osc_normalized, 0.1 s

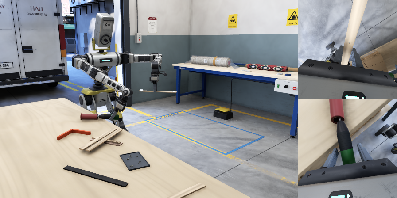R 525 -197 769, -27 -51 -82, -88 47 0, 60. L 431 271 882, 0 0 -100, 67 -74 1, 26. Base. Camera 1998 -976 1306, -78 58 -24, 60 80 -1

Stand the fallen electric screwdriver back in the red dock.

[0.003, -0.003, 0.000, 0.000, 0.000, 0.000, -0.10, 0.000, 0.000, 0.000, 0.000, 0.000, 0.000, 0.70, 0.000, 0.000, 0.000]
